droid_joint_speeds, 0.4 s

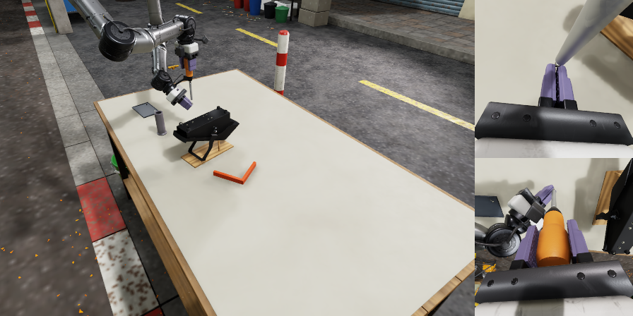R joints 49 12 -87 101 49 -91 7, 359 47 305, 0 1 -100, 99 -17 0, 37. L joints -4 6 -52 78 -53 -59 89, 340 44 107, 73 17 -66, 23 -97 0, 2. Torso joints 635. Base. Camera 1166 -1004 788, -37 70 -61, 88 47 0

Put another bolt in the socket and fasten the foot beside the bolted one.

[0.00, 0.00, 0.00, 0.00, 0.00, 0.00, 0.00, 1.00, -0.03, 0.05, 0.00, 0.15, 0.06, -0.02, -0.13, 1.00, 0.000, 0.000, 0.000, 0.000]
